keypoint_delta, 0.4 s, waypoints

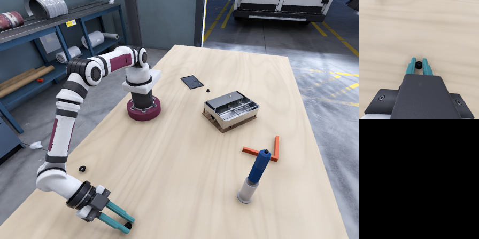R -153 570 187, 68 70 -22, -31 0 -95, 18. Camera 591, 0 66 75, 100 0 0

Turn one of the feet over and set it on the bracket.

R500501501497500491502500508
